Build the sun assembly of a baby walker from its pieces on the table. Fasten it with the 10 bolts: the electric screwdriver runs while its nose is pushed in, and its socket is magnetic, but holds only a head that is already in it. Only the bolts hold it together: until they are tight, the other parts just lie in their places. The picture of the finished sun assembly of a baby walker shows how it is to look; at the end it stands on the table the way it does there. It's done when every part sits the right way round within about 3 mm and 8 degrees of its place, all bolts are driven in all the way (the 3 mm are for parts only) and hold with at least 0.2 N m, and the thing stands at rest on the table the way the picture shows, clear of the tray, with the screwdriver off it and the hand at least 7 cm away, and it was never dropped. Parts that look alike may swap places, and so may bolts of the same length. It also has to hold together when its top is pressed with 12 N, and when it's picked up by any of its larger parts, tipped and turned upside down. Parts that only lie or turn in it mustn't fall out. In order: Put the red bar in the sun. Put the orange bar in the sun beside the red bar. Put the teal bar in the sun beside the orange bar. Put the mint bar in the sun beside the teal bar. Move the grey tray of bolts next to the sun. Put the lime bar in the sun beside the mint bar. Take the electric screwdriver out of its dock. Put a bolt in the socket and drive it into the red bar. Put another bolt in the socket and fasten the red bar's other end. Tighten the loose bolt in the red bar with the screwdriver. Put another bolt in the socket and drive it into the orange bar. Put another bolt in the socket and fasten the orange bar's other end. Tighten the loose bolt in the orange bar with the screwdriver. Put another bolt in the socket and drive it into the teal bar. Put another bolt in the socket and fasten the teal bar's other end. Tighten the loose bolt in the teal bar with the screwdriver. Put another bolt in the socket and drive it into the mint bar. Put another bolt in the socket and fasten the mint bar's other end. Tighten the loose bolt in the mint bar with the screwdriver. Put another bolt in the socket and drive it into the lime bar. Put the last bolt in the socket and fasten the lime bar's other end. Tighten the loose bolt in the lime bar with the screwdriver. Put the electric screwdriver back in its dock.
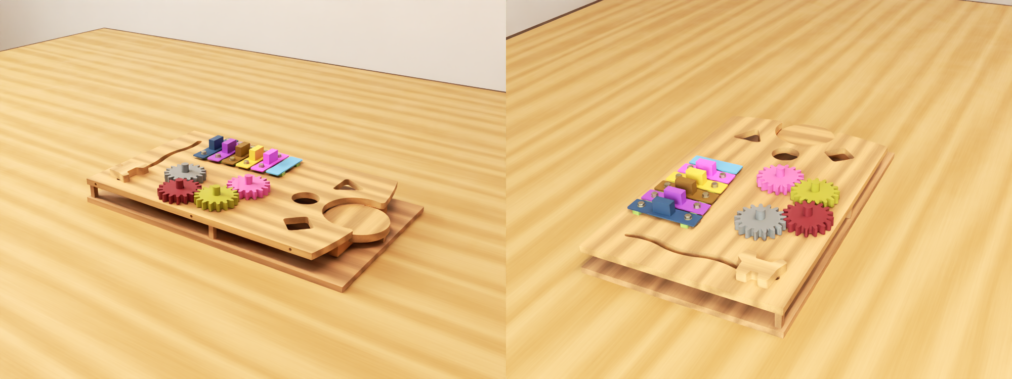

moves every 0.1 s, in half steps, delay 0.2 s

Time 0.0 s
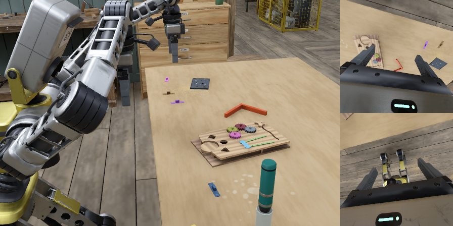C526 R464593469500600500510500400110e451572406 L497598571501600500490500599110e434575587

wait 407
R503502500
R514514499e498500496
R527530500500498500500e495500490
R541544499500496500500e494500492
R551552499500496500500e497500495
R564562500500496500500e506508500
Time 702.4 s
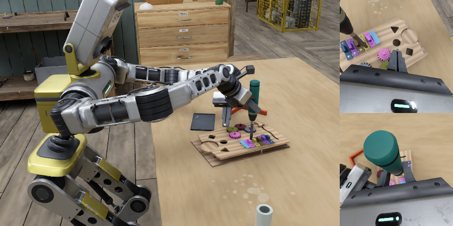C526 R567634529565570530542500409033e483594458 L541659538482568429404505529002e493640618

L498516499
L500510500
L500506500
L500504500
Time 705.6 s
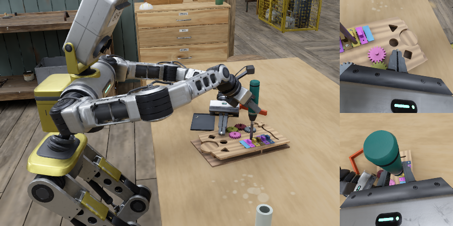C526 R567634529565570530542500409033e483594458 L539664537481564425403501525002e493632624

R500500500502492501500 L500504500
R500500500502492501500 L500506500
L500506500502500501500
R499498502
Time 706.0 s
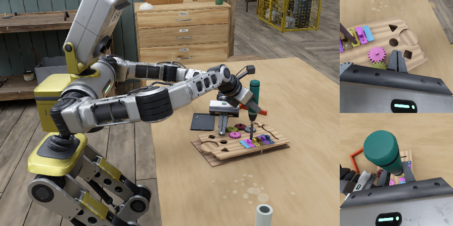C526 R567634529563570534547500412033e483595457 L539664537481564425403501525002e493632624

R499494502
R499492502
R499488502500498500500
R499482502
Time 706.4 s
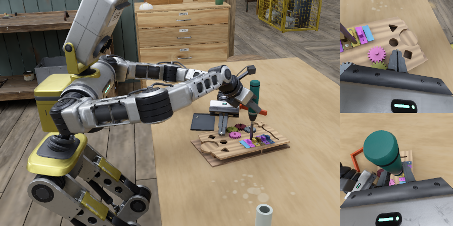C526 R567634529563570534547500412033e483595457 L539664537481564425403501525002e493632623

R498472499
R501470496500502500500
R508474478500506500500
R514484459500506500500
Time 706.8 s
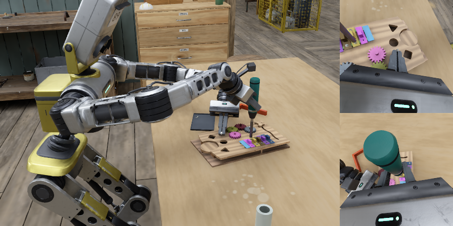C526 R566631529562571534548500412033e483593457 L539664537481564425403501525002e493632623

R515500455501506498500
R515514465501506498500
R509518481500506500500
R504512493
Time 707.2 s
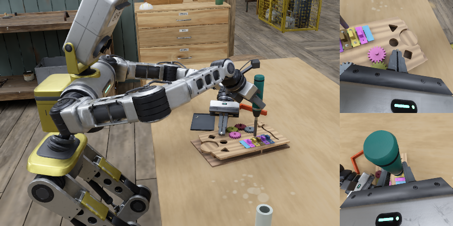C526 R569629521564570532544500410033e482594454 L539664537481564425403501525002e493632623

R500506500
R500504500
R498502499
R498502499
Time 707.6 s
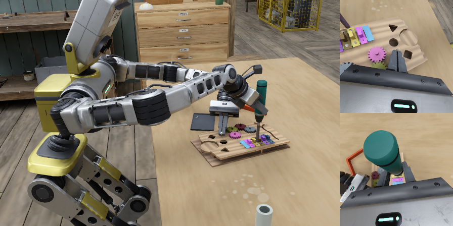C526 R570632520564570530542500409033e482595454 L539664537481564425403501525002e493632623

hold
hold
hold
hold
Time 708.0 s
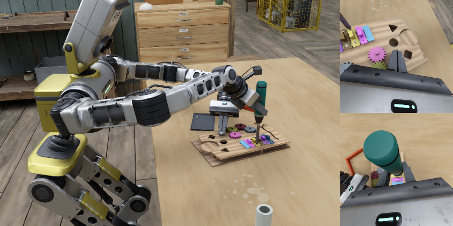C526 R570632519564570530542500409033e482595453 L539664537481564425403501525002e493632623

hold
hold
hold
hold
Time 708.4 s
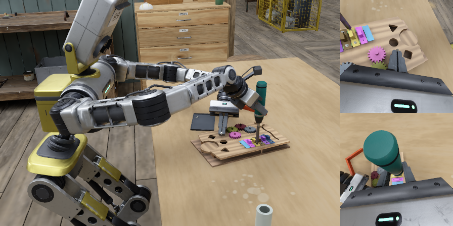C526 R570632519564570530542500409033e482595453 L539664537481564425403501525002e493632623

hold
hold
hold
hold
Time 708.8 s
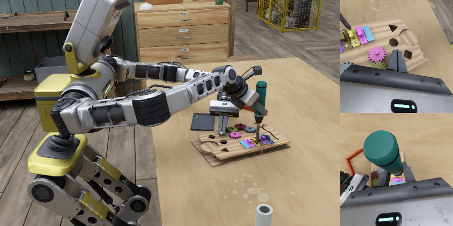C526 R570632519564570530542500409033e482595453 L539664537481564425403501525002e493632623

hold
hold
hold
hold
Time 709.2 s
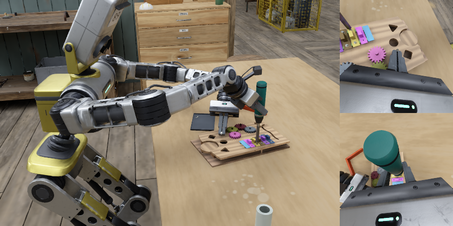C526 R570632519564570530542500409033e482595453 L539664537481564425403501525002e493632623

hold
hold
hold
hold
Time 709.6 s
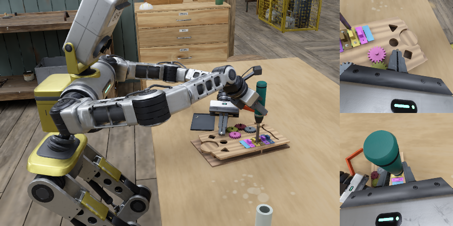C526 R570632520564570530542500409033e482595453 L539664537481564425403501525002e493632623

hold
hold
hold
hold
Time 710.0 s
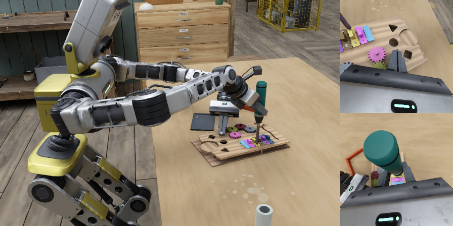C526 R570632519564570530542500409033e482595453 L539664537481564425403501525002e493632623

hold
hold
hold
hold
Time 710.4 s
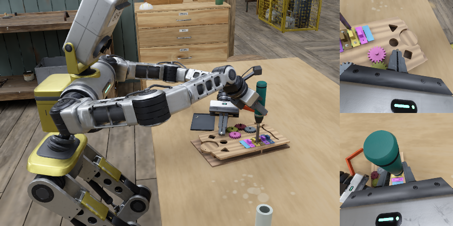C526 R570632519564570530542500409033e482595453 L539664537481564425403501525002e493632623

hold
hold
hold
hold
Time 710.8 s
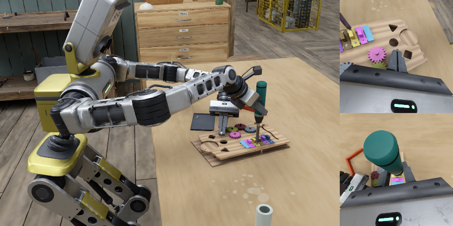C526 R570632519564570530542500409033e482595453 L539664537481564425403501525002e493632623

hold
hold
hold
hold
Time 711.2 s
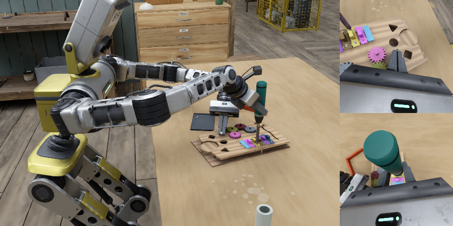C526 R570632519564570530542500409033e482595453 L539664537481564425403501525002e493632623

hold
hold
hold
hold
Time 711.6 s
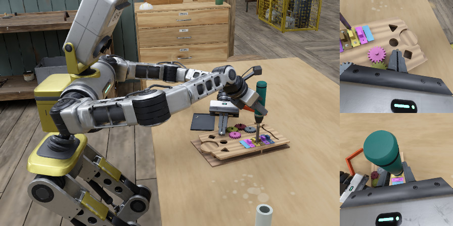C526 R570632519564570530542500409033e482595453 L539664536481564425403501525002e493632623

hold
hold
R500500500
R500504500
